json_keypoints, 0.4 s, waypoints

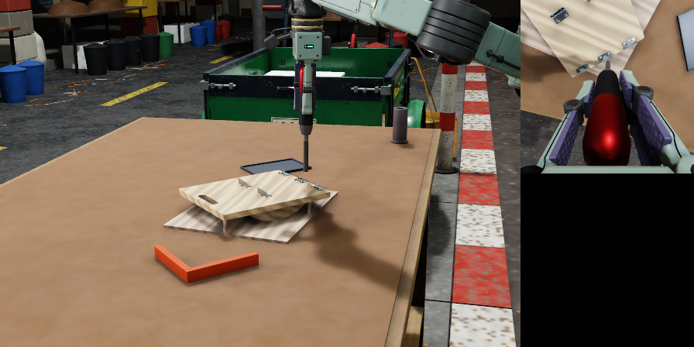R 698 83 206, 2 0 -100, 31 -95 0, 29. Base. Camera 386 1511 483, 27 -92 -28, -96 -27 -2
{"arm": {"points": [696.6, 82.9, 326.4, 690.8, 106.8, 206.3, 706.0, 59.9, 206.4]}, "base": [0.0, 0.0, 0.000]}

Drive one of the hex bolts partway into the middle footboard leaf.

{"arm": {"points": [697.8, 100.8, 321.4, 694.3, 117.9, 201.4, 705.0, 84.6, 201.4]}}
